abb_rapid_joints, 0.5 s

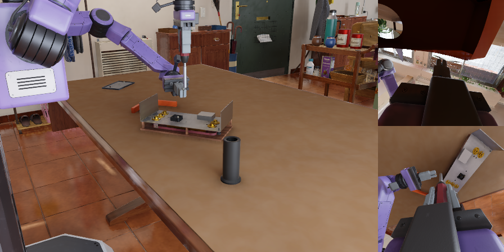R joints 150 -12 19 80 23 -80 58, 531 -58 1002, 0 0 -100, -22 -97 0, 28. L joints 94 18 43 67 58 -77 72, 536 -24 842, -22 -97 -14, 98 -22 -1, 2. Torso joints 662. Base. Camera -7 -1072 1155, 45 82 -35, 88 -48 -2
T_ROB_R: MoveAbsJ [150.4,-11.6,18.8,80.5,23.5,-80.5,57.7], vmax, fine, tool0;
T_ROB_R: g_MoveTo 28.3;
T_ROB_L: MoveAbsJ [93.8,18.0,42.5,66.7,58.0,-77.4,72.3], vmax, fine, tool0;
T_ROB_L: g_MoveTo 1.7;
Set_torso [662.2];
Set_base [0.0,0.0,0.0];

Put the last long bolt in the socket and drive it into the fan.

T_ROB_R: MoveAbsJ [149.9,-12.0,19.1,79.6,23.6,-80.8,58.3], vmax, fine, tool0;
T_ROB_R: g_MoveTo 0.0;
T_ROB_L: MoveAbsJ [93.8,17.8,42.6,66.7,58.1,-77.1,72.2], vmax, fine, tool0;
T_ROB_L: g_MoveTo 0.0;
